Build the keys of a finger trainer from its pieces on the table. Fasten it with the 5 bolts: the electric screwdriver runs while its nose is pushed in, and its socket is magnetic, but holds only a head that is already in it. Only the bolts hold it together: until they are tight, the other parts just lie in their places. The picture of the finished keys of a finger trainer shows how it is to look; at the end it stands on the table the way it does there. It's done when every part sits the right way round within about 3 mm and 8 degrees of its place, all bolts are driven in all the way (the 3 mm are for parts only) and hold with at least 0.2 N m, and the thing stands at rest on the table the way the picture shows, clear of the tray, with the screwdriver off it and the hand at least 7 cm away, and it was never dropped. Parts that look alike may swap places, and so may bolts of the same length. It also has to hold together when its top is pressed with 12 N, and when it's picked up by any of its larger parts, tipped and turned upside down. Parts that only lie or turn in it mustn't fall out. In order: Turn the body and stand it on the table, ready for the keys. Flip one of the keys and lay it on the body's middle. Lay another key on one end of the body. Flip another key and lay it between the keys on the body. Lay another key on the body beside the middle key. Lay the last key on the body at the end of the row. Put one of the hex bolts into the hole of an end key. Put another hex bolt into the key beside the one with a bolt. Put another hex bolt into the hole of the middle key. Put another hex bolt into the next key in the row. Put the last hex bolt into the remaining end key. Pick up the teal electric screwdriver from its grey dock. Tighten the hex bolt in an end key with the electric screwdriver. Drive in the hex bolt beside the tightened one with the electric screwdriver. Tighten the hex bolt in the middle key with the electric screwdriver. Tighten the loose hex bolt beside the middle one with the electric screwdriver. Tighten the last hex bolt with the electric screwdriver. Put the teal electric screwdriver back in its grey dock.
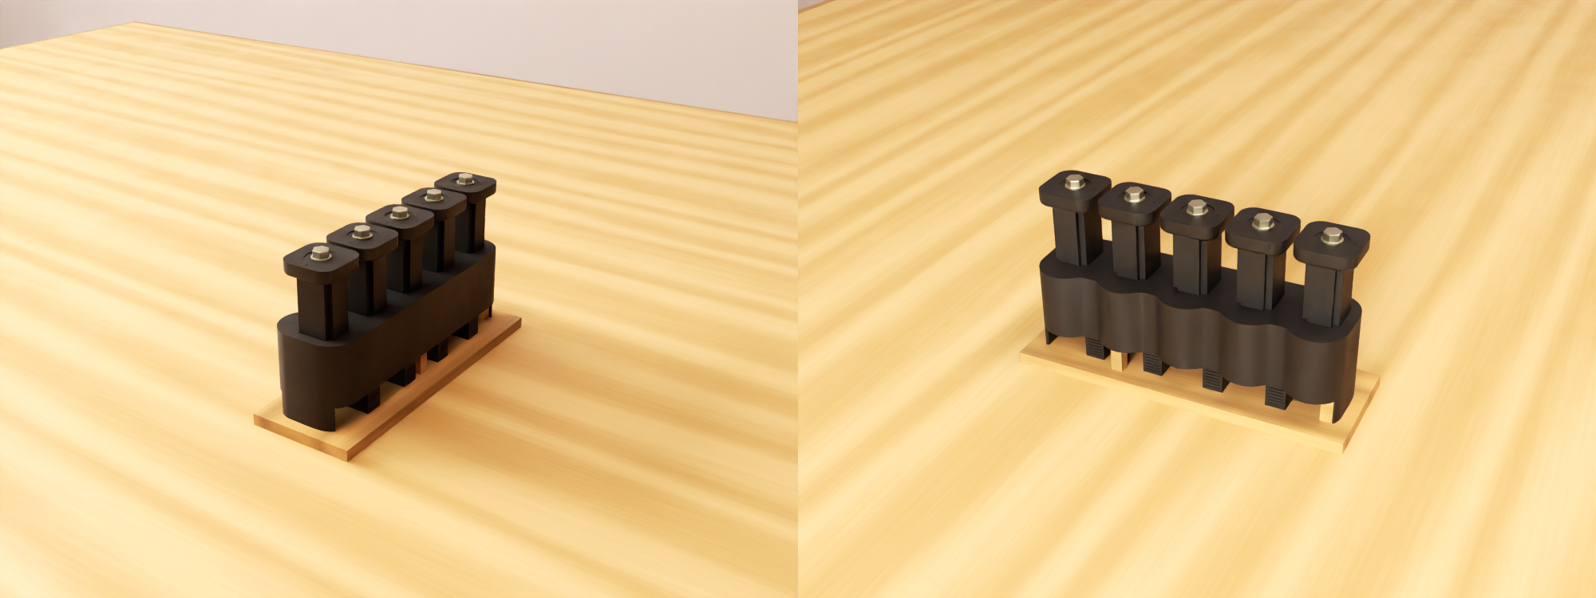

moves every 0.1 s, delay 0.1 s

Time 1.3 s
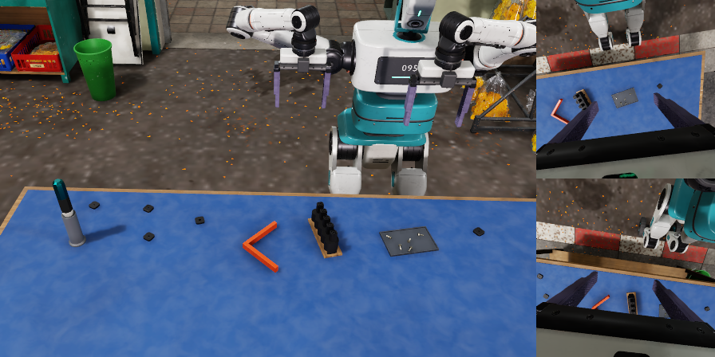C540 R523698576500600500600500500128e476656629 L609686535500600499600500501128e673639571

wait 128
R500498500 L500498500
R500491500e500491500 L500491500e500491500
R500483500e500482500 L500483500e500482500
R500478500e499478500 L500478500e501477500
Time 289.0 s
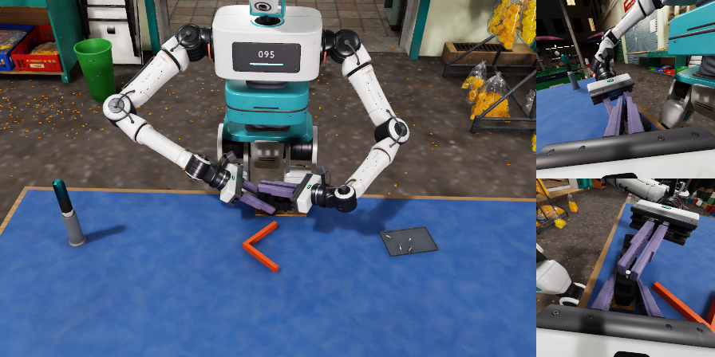C540 R504766538584555501501500400041e386703572 L494747539410518540541500591008e595721574

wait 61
L502503497
L502503497499498499514
L502503497499497499508
hold
hold
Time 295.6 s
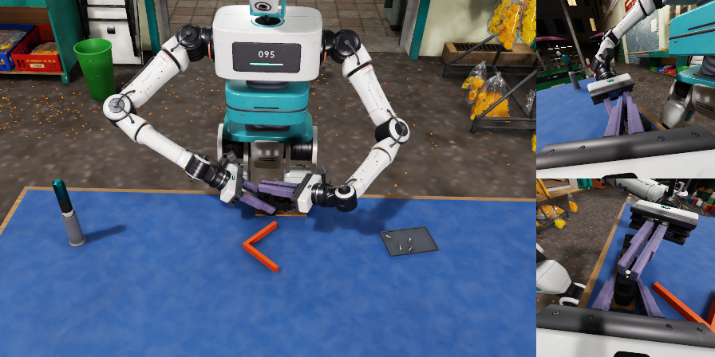C540 R504766538584555501501500400041e386703572 L494747539410518539539500592008e596721575

hold
hold
hold
L502501499
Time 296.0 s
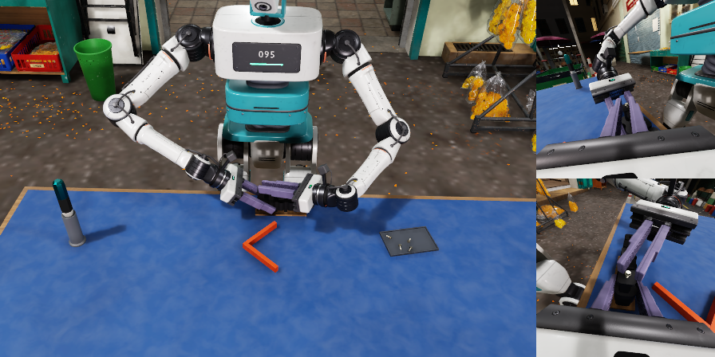C540 R504766538584555501501500400041e386703572 L494747538409519538538500592016e596721575

L505498497500500499508
L512492494498501498500
L519487492495501497500
L529487489490501495500
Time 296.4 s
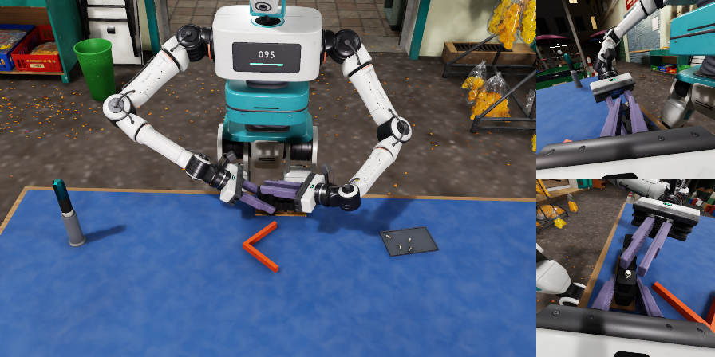C540 R504766538584555501501500400041e386703572 L497745537410520538539501592024e597719574

L538488486486503493500
L544489485483505491500
L547490484482505489500
L547493483482506489500
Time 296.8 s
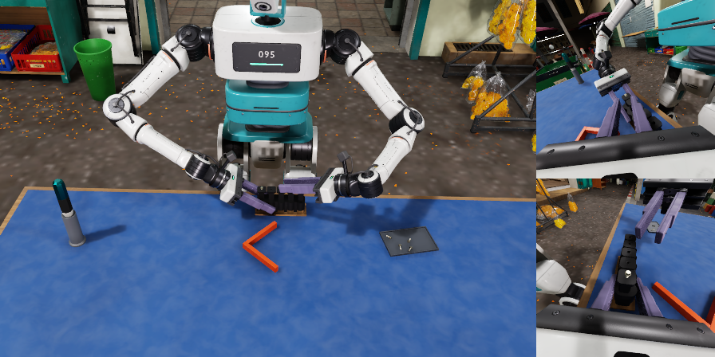C540 R504766538584555501501500400041e386703572 L513740532414537536543514589024e606710574

L545497483483507490500
L546500482483508490500
L549502482483508489500
L550502482483509488500
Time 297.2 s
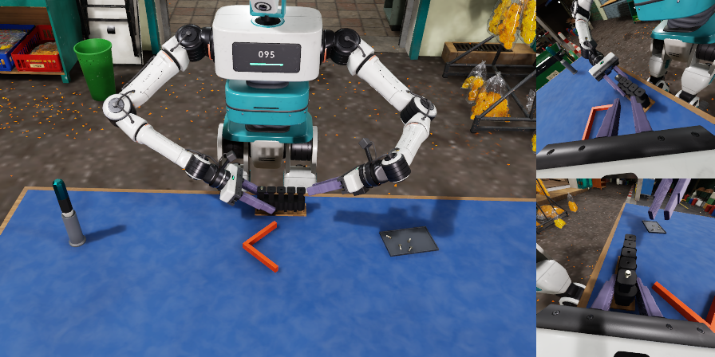C540 R504766538584555501501500400041e386703572 L534738524426560530555529578024e612700573

L550500482484510488500
L550500483485510488500
L549501483485511487500
L545505484486511487500
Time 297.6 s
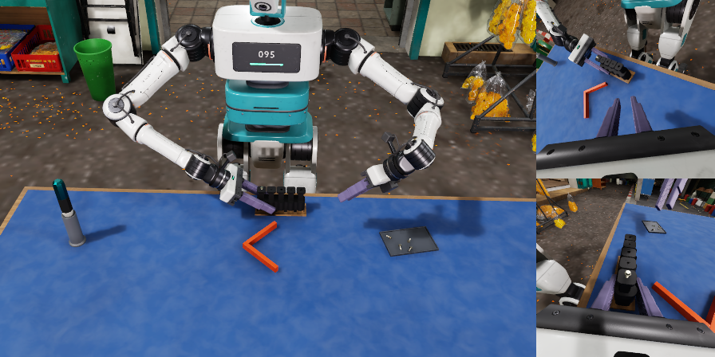C540 R504766538584555501501500400041e386703572 L557738517443579523571534561024e616693573

L541510485487511487500
L538520485488512487500
L535530485488512486500
L533536486488513485500
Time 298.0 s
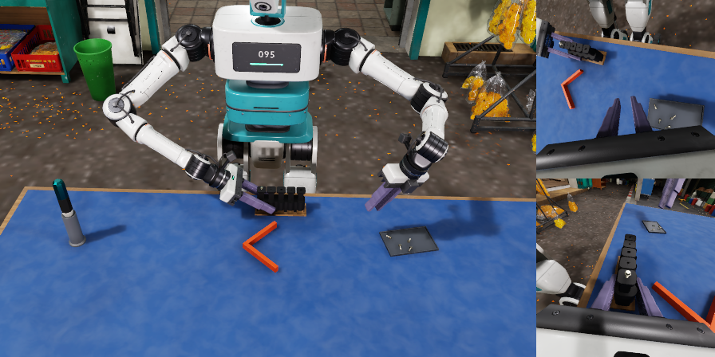C540 R504766538584555501501500400041e386703572 L576743511463592514587529540024e617689574

L532538487489513485500
L530538488490512486500
L527535490491511487500
L521526493494509490500
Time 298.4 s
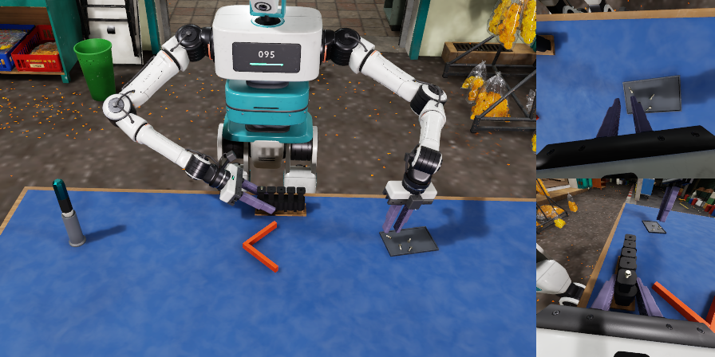C540 R504766538584555501501500400041e386703572 L590759505486599504597513519024e618692575

L514517495496506493500
L507509497498503496500
L502502499499501498500
hold
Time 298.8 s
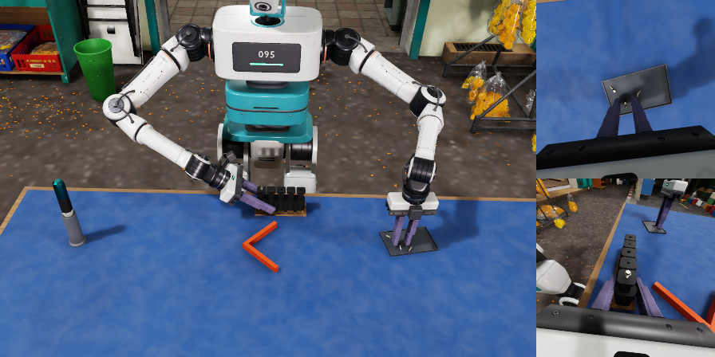C540 R504766538584555501501500400041e386703572 L597768503498600499600502508024e617693576

hold
hold
hold
hold
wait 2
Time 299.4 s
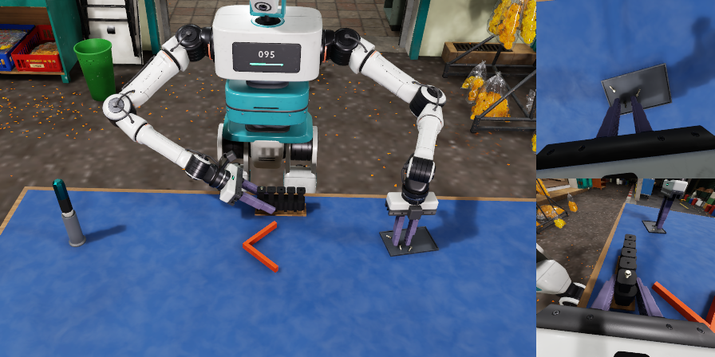C540 R504766538584555501501500400041e386703572 L597768503499600499600501508024e618693576

hold
hold
hold
hold
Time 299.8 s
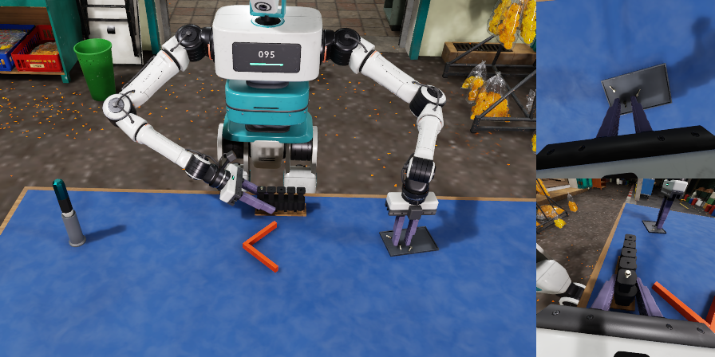C540 R504766538584555501501500400041e386703572 L597768503499600499600501508024e618693576

hold
hold
hold
hold
hold
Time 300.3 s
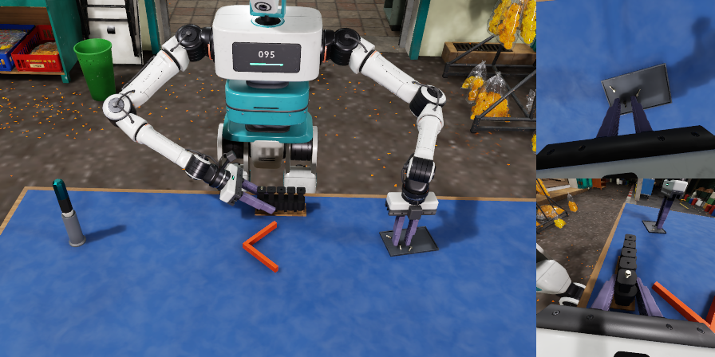C540 R504766538584555501501500400041e386703572 L597768503499600499600501508024e618693576

hold
hold
hold
hold
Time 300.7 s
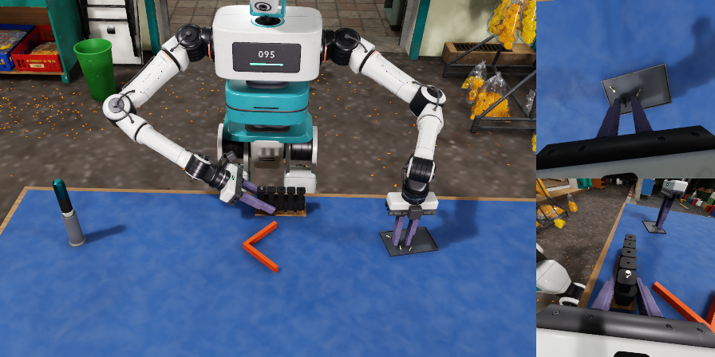C540 R504766538584555501501500400041e386703572 L597768503499600499600501508024e618693576

hold
hold
hold
hold
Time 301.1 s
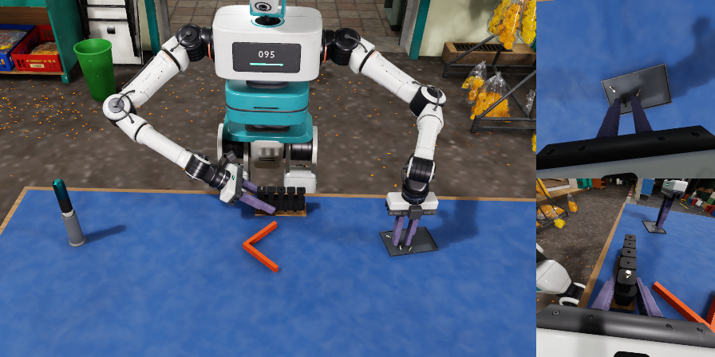C540 R504766538584555501501500400041e386703572 L597768503499600499600501508024e618693576

hold
hold
hold
hold
hold
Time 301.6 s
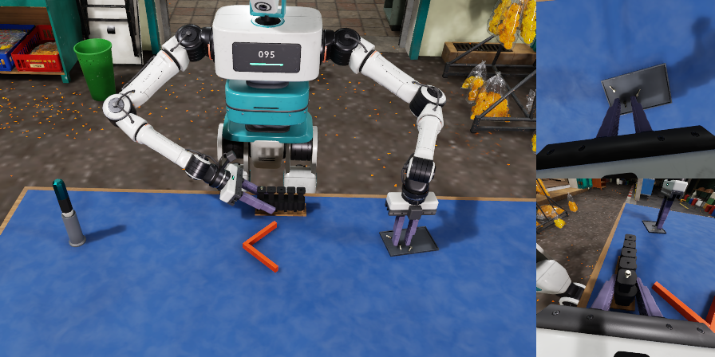C540 R504766538584555501501500400041e386703572 L597768503499600499600501508024e618693576

hold
hold
hold
hold
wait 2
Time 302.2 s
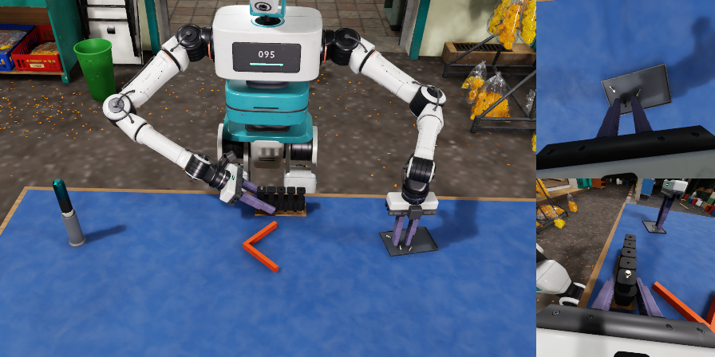C540 R504766538584555501501500400041e386703572 L597768503499600499600501508024e618693576

hold
L500500500500500500493
L499502500
L498503501
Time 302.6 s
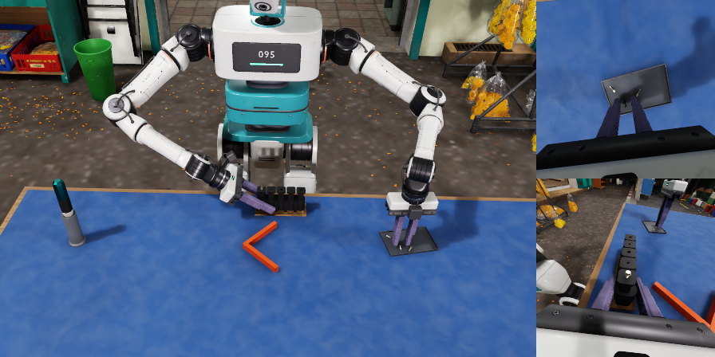C540 R504766538584555501501500400041e386703572 L597768503499600499600501508024e618693576

L498504501
L499504500500499499500
L499504500
L500503500
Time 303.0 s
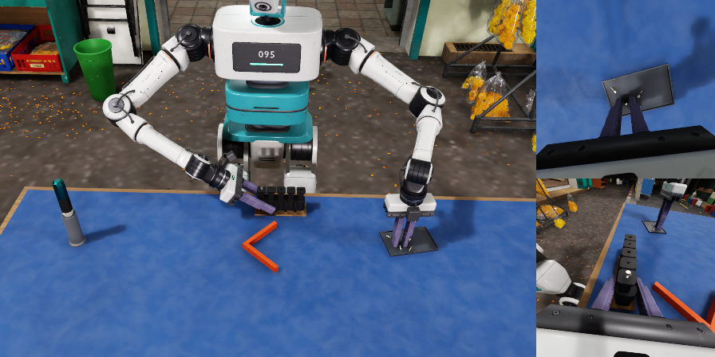C540 R504766538584555501501500400041e386703572 L596770503499600499600501509017e617694576

L501503500
L500504500
L500504500
L499506500
